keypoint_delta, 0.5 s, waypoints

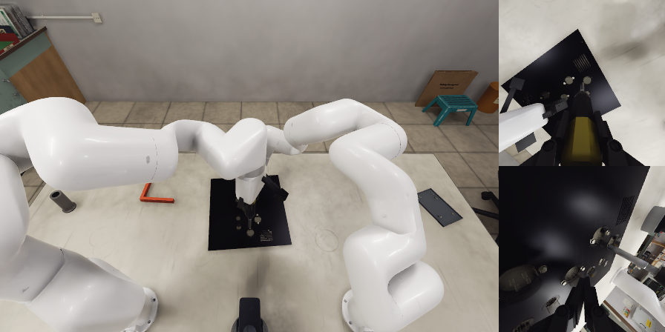R -17 763 498, -32 68 -67, 8 -68 -73, 5. L 3 609 403, 1 100 1, -47 1 -88, 33. Camera 806, 0 75 66, 100 0 0

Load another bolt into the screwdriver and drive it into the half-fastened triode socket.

R501494497499503503500497497 L500490499516500529485500472
